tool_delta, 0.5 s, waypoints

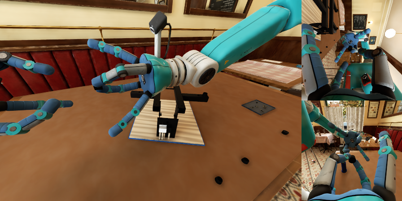R -84 75 159, -91 1 -41, -28 71 64, 12, tips 0 -12 123, 81 0 119, 0 13 123, -81 0 119. L -151 69 131, 91 0 41, -29 -71 64, 38, tips 0 29 123, 96 0 108, 0 -22 122, -96 0 109. Base. Head -24 34. Camera 1124, 0 56 83, 100 0 0

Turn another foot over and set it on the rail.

R505498516500501501488t500506497i500500500m500491496r500500500 L500499503500500500496t500495501i500500499m500498501r500500500 B500500500
